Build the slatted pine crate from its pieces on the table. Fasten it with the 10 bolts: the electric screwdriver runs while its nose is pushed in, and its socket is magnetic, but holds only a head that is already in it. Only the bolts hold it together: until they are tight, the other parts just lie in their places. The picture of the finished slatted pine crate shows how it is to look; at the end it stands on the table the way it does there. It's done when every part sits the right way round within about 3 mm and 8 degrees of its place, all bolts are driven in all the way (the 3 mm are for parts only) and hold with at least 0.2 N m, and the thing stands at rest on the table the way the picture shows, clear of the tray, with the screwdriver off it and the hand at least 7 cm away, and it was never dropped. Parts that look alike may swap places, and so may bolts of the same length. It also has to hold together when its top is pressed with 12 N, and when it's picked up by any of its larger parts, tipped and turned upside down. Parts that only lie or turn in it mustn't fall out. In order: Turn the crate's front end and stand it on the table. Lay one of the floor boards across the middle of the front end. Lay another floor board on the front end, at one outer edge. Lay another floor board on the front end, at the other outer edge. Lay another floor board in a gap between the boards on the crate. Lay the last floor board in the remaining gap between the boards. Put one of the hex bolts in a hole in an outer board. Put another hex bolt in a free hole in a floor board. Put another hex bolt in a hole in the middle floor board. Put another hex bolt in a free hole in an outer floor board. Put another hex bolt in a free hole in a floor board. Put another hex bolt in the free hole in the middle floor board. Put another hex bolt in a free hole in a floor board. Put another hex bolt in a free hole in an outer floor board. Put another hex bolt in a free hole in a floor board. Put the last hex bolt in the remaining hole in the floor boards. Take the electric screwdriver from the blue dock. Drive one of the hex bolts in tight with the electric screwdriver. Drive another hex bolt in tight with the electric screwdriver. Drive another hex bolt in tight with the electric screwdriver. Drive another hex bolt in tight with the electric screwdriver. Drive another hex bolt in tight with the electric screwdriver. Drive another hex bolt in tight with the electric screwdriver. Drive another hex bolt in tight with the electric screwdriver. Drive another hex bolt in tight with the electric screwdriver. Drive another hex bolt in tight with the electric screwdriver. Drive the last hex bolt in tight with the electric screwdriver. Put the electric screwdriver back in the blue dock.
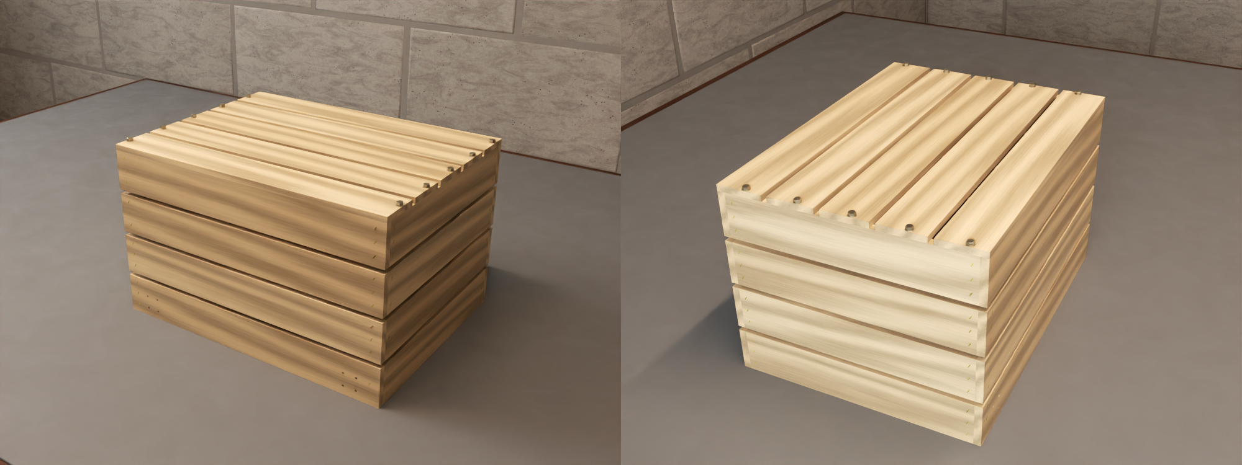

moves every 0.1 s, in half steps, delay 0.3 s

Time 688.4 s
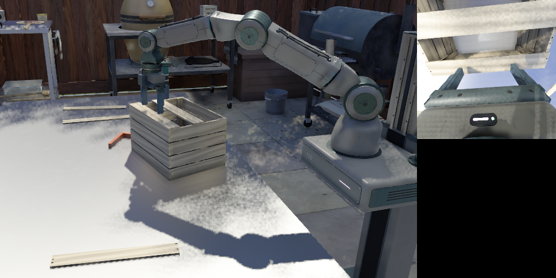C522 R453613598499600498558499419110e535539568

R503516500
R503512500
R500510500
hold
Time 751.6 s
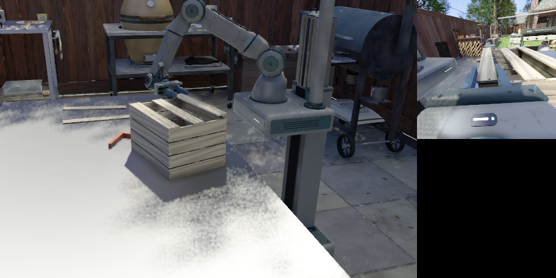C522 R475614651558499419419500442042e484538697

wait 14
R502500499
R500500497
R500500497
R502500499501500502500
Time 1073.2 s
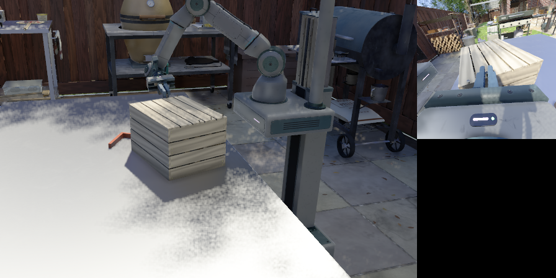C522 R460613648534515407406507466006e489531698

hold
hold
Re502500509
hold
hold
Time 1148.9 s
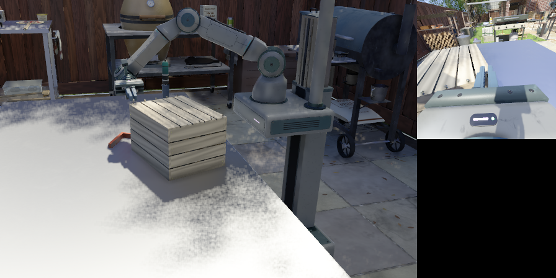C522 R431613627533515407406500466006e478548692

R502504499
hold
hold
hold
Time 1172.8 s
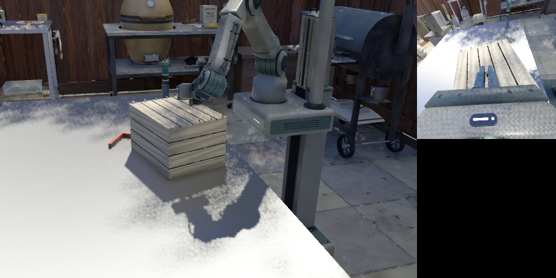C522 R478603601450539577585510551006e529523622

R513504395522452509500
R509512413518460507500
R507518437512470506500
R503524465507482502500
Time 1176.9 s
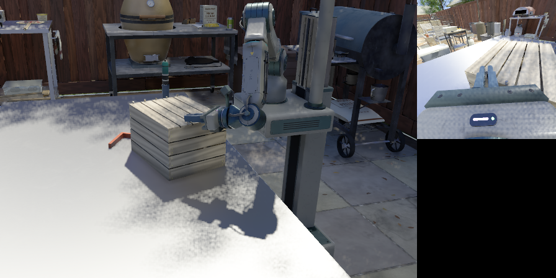C522 R484612575411518543543498590006e542535606

hold
R500502500
R501506502
R503508500
R500506500
R500508500
hold
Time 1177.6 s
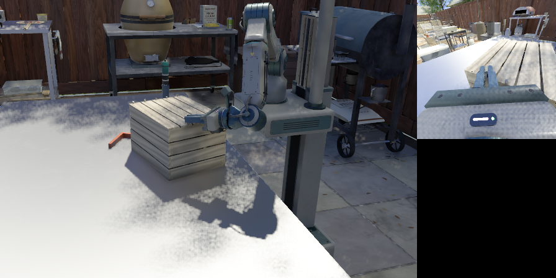C522 R484613575411518543543498590006e542535606

hold
hold
R500506500
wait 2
R500504500
hold
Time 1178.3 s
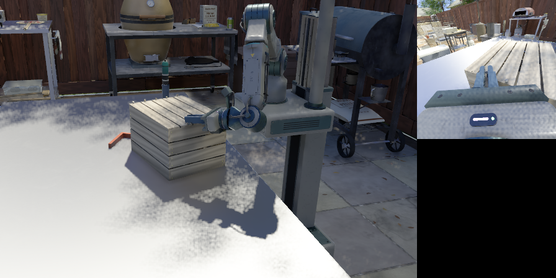C522 R484613575411517543543498590006e542536606

hold
Re516500495
hold
hold
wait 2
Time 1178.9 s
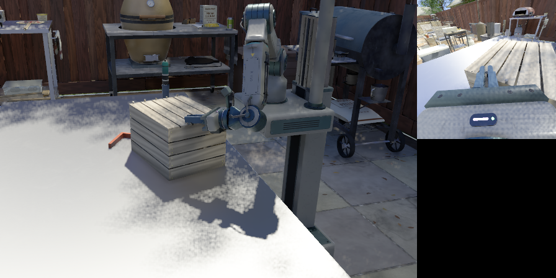C522 R484613575411517543543498590006e543535605

hold
R499504498
hold
R498504501
R500504503
hold
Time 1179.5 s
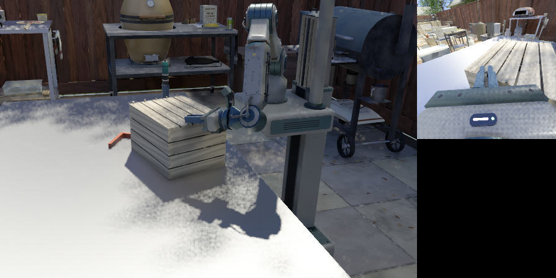C522 R484613575411517543543498590006e544535605

R502502503
R503502500
hold
R503502498
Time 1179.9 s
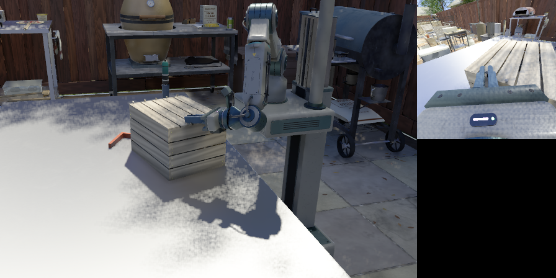C522 R484613575411517543543498590006e544535605

hold
R502504496
R501504494
R499502496
R499502498
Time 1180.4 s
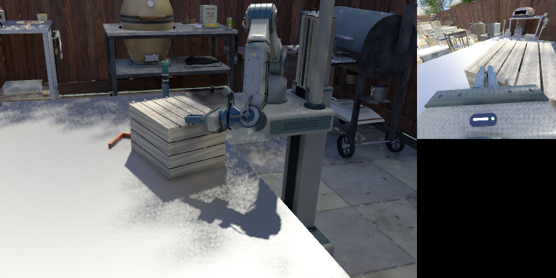C522 R484613575411517543543498590006e544535605

hold
R498504501
hold
R498502504
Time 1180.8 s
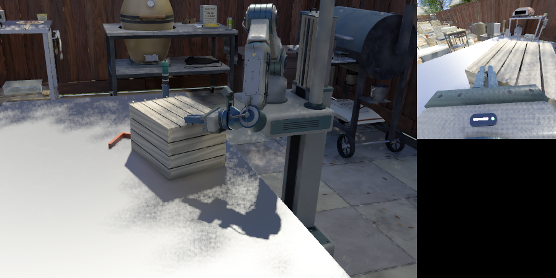C522 R484613575411517543543498590006e544535605

R498502507
R498504507
R501502504
R501502502
hold
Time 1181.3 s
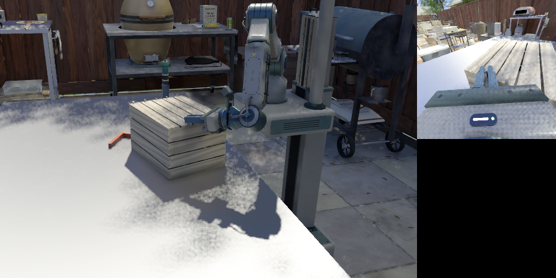C522 R484613575411517543543498590006e544535605

R500502500500498500500
R500502500
R500502500500498500500
hold
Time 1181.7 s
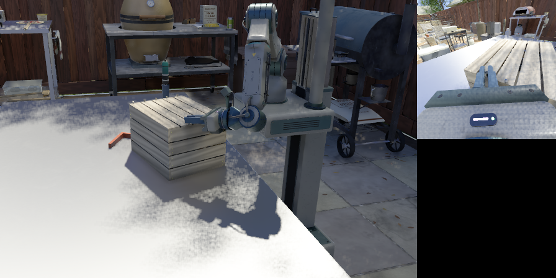C522 R484613575411518542543498590006e544535605

R500502500
R500502500
R500504500
R498504501499498498500
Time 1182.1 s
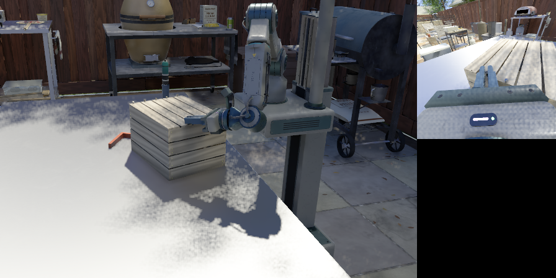C522 R484614575411518541542498591006e544535605

hold
R500502500
hold
R500504500
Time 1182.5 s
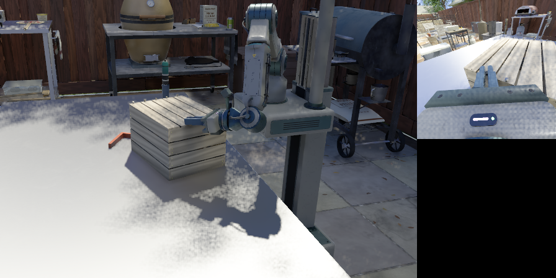C522 R484615575410518541541498591006e544535605

hold
R500504500
R500506500
hold
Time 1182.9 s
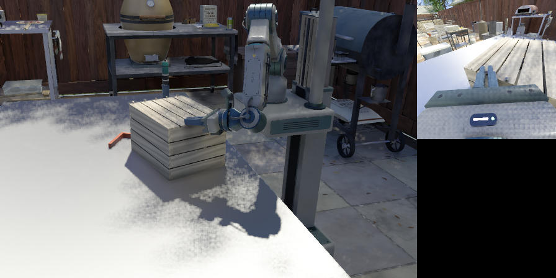C522 R484615575410518540541498591006e544535605

R500504500
hold
hold
hold
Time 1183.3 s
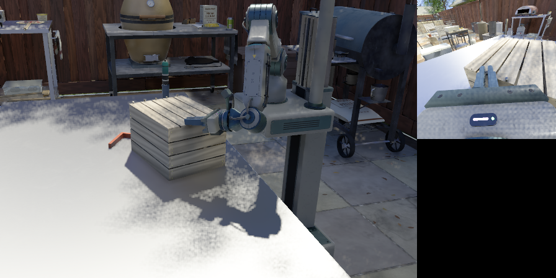C522 R484615575410518541541498591006e544535605

R500502500
hold
R500500500500500500500
hold
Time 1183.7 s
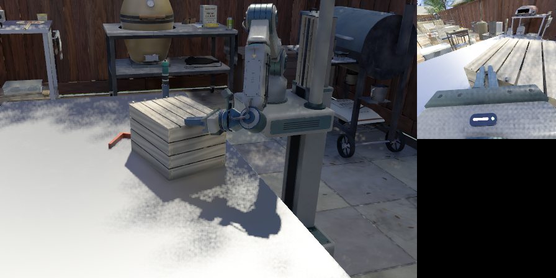C522 R484615575410518541541498591006e544535605

hold
hold
hold
hold
hold
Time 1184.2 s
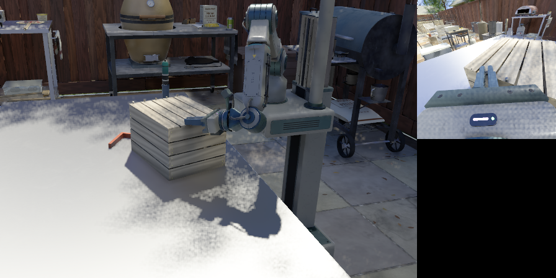C522 R484615575410518541541498591006e544535605

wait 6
R500500500500500500515
R500500500500500500509
hold
hold
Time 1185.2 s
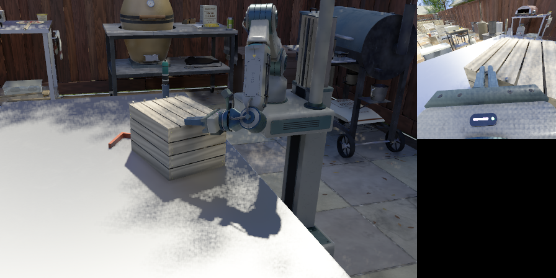C522 R484615575410518541541498591006e544535605

hold
R504494499
R508484497
R516472495
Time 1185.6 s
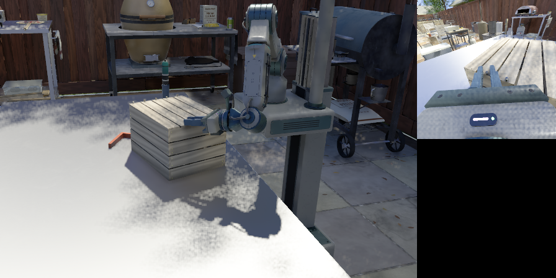C522 R484615575410518541541498591015e544535605

R525462493499502498494
R522464509498506497500
R509474531494512495500
R493482563488520491500
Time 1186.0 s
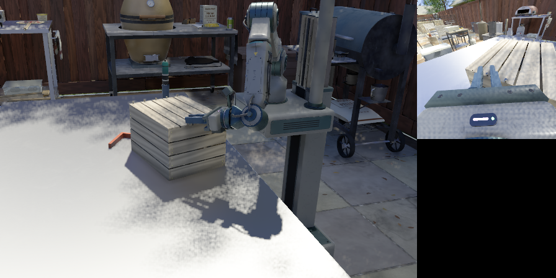C522 R486612574410518541541498591015e545533606

R483482586485526487500
R478484600482530483500
R478484603482532483500
R479484601482534483500
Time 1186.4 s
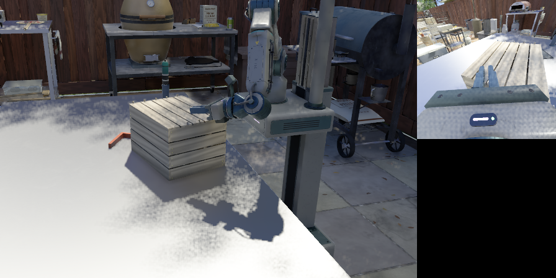C522 R489606578414522545547500589008e545526611

R481482600481534482500
R479482601481534482500
R478482603481534485500
R476488601481534485500
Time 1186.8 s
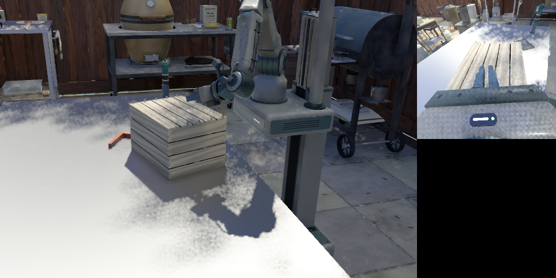C522 R484602602431540561568505573008e540515625

R480498599479534486500
R480508599477534487500
R480512599477534490500
R478518597477534493500
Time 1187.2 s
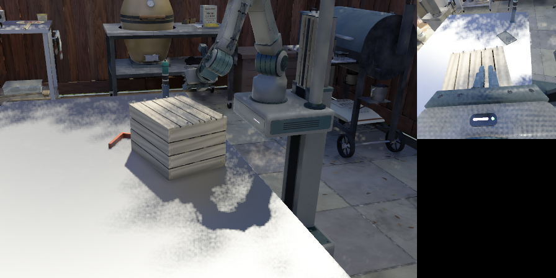C522 R481599621450555567582506556008e537505641

R477526595475534494500
R478534593474534495500
R478538590475534497500
R480544586476534501500
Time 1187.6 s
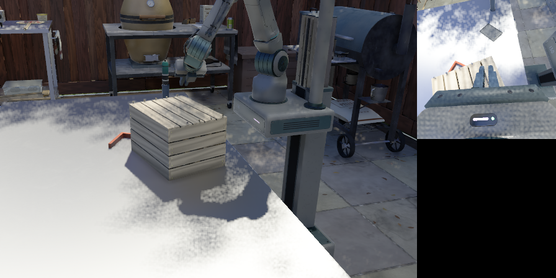C522 R476601645475571566595507529008e535500653

R483554581474534502500
R485560577475532504500
R481564575476532505500
R479566571475532507500
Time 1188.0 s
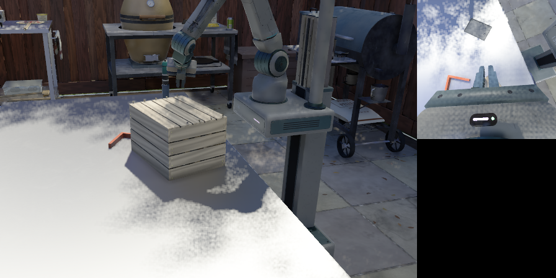C522 R472610664492583555600508502008e531499662

R479568571475530507500
R480566573475530507500
R479566571475532507500
R477566573475532507500
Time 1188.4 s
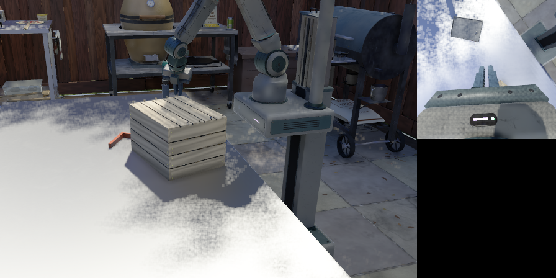C522 R468623680500592540597511476008e523501668

R476564574475532507500
R475564572475530507500
R476566571476530505500
R480560563479528506500
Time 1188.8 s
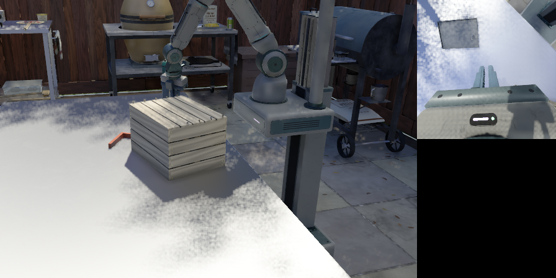C522 R464638696503597522587509452008e511507679

R483550551484522505500
R490538533488514504500
R495530516494508502500
R499522506
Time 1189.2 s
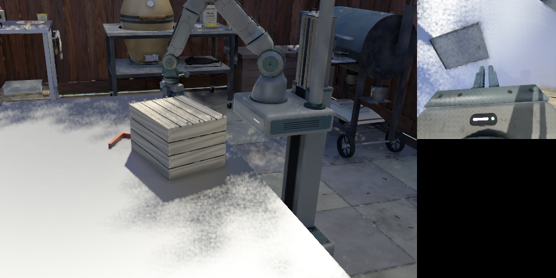C522 R459652711501600505574503433008e501517699

R501514502
R500508500
R500504500
R500502500
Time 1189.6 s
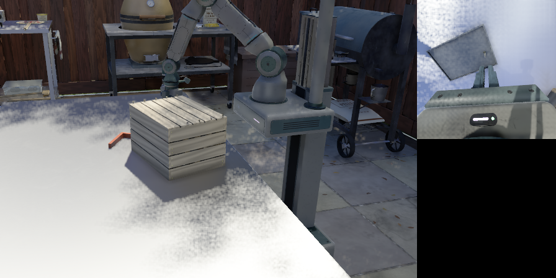C522 R457659716500600500569500428008e498522707

hold
hold
hold
hold
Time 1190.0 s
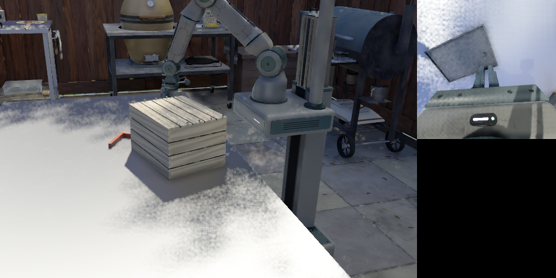C522 R457660716500600500569500428008e497523707

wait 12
R504502505
R508504511
R515508516
R519510521498502501500
R515512516
R509512508
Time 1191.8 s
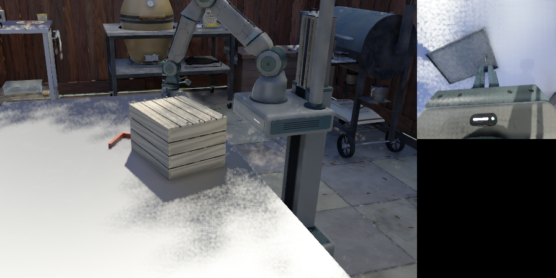C522 R459661718500600500569500428008e497523708

R504512499
R502510499
R500506500
hold
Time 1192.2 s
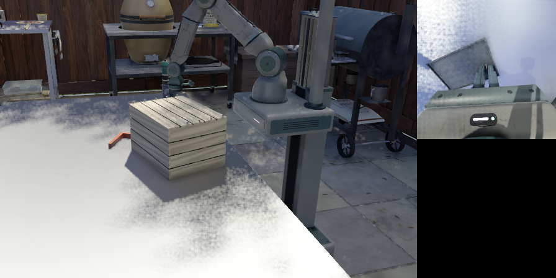C522 R461663720499600499568500427008e498524711

R500502500
hold
hold
hold
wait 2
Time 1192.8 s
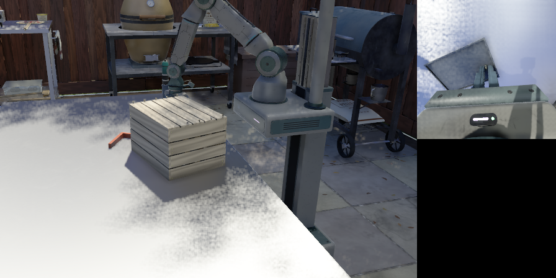C522 R462664720499600499568500427008e497525711

hold
hold
R500502500500500500492
hold
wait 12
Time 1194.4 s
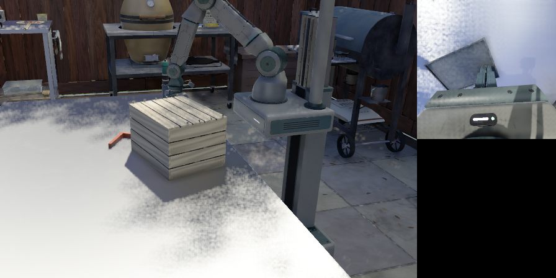C522 R462664720499600499568500427002e497525711

hold
R498496501
R498488501
R494490502
R491498504
R491506504
R497508502
R500508500
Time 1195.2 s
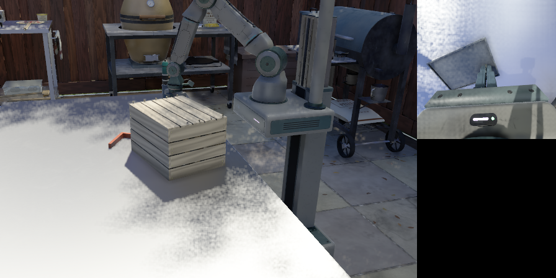C522 R461663721499600499568500427002e498524711

R500504500500500500514
R500502500500500500511
hold
hold
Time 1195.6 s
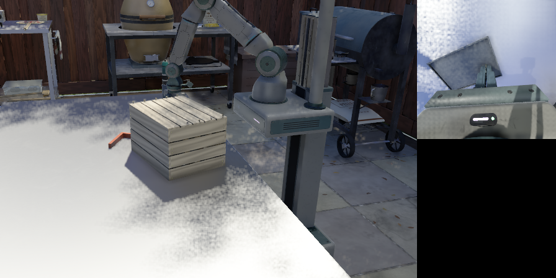C522 R460664721499600499568500427002e497526712

hold
R504500505
R509500508
R511500512
R511500512
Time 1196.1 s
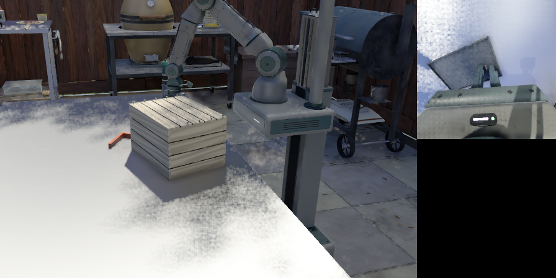C522 R460664721499600499568500427013e497526712

R508500511
R506500508
R504500505
R502498503
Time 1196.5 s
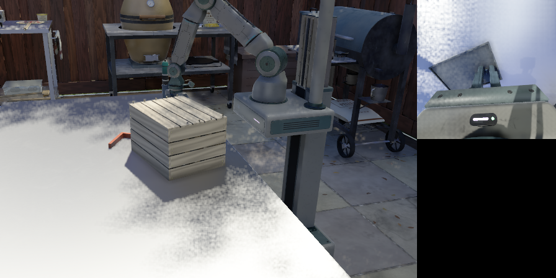C522 R462664723499600499568500427013e498525713

hold
hold
R499500498500500500487
hold
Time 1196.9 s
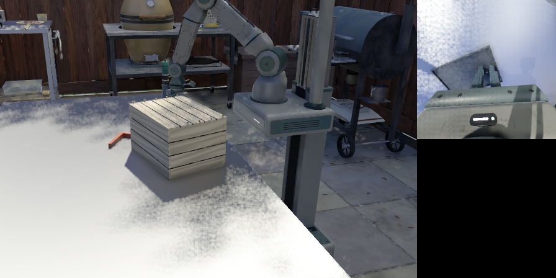C522 R463664725499600499568500427013e498525714

R500500500
hold
hold
hold
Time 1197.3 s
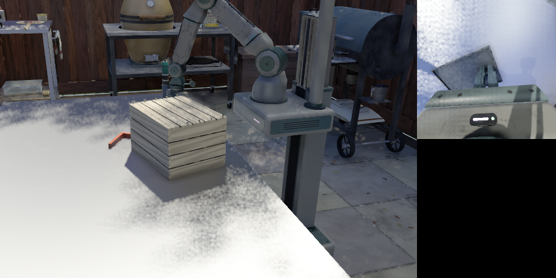C522 R463664725499600499568500427006e498525714

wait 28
R500496500
R501486502
R504470495502498499500
R504454479506494498500
R505444461512488496500
R507440440517480492500
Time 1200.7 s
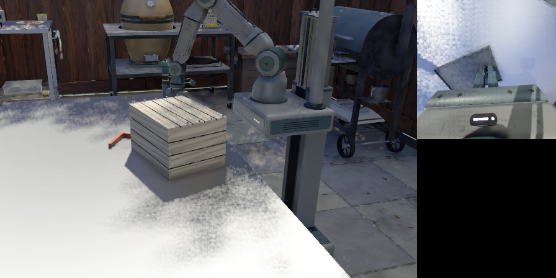C522 R463662725499600499568500427006e499524714

R510438424521476491500
R511436419521474491500
R510434417521474491500
R509436420523474490500
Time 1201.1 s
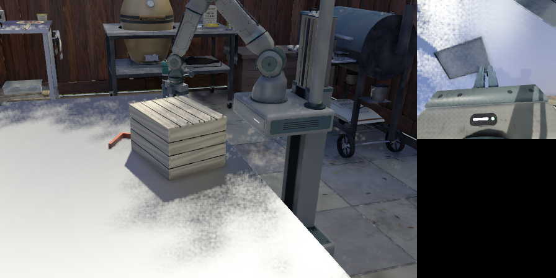C522 R464650715502600509576504435006e503515701

R509436420524474492500
R509436420522474493500
R509434420521474491500
R507434420523474490500
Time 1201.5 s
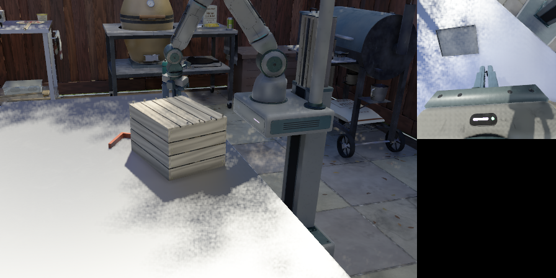C522 R466636697506597526588507453006e511507679

R507436420523474490500
R507436420521474491500
R505438418521474491500
R507440414522474493500
